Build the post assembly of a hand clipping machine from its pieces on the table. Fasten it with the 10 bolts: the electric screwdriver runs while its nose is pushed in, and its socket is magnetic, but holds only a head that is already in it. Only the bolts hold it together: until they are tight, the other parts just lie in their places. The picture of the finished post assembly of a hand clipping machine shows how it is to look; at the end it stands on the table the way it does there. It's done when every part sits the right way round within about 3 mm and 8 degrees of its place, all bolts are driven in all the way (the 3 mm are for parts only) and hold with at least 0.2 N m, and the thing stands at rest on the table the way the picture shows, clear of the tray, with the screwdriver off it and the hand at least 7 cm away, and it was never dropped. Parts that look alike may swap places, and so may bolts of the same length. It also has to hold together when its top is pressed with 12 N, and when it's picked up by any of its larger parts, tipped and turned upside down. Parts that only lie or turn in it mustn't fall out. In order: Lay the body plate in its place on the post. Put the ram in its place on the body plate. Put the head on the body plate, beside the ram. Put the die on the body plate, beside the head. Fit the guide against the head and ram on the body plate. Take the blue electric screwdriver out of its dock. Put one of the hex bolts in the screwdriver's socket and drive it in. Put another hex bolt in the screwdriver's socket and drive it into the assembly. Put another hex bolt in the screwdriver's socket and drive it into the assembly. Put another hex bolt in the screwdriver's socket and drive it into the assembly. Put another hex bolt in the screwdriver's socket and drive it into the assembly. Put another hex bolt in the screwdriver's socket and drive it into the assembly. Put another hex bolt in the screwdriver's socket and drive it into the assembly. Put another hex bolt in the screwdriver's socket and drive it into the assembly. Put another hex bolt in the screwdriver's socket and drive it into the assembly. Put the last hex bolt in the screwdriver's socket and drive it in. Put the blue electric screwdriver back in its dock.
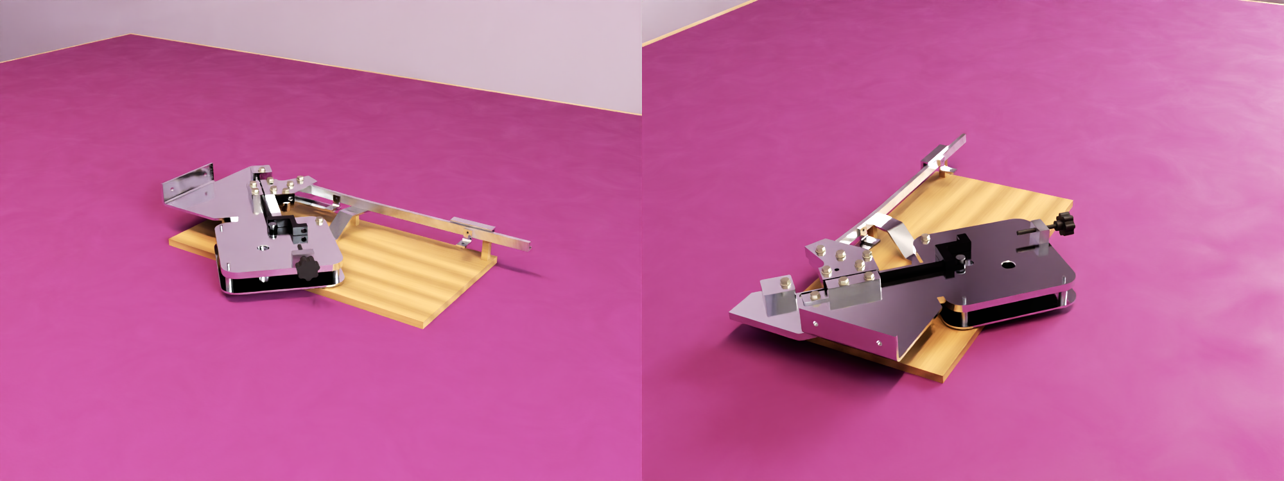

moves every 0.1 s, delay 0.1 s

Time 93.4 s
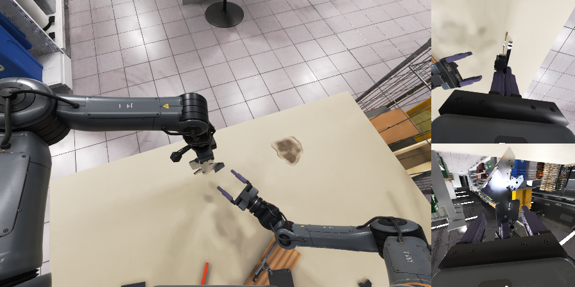C569 R509682280428508569433518428075e613624232 L486661297501600492457508590005e418565287 E500569

R500499501502500498500e500499500 L500499501498476501500e502490500
R500500500501500498500 L500498501499485501500
L499498500
R501498500
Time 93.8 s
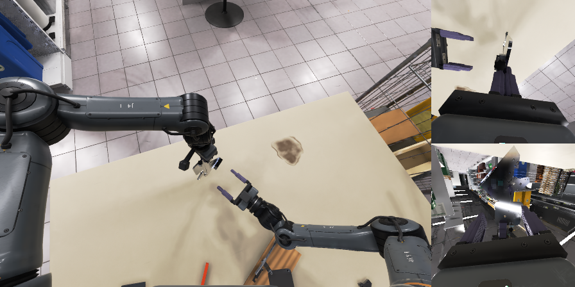C569 R509682280428508569434523428075e613624232 L486661296502600490426508567005e418564287 E500569

hold
L500498500
hold
hold
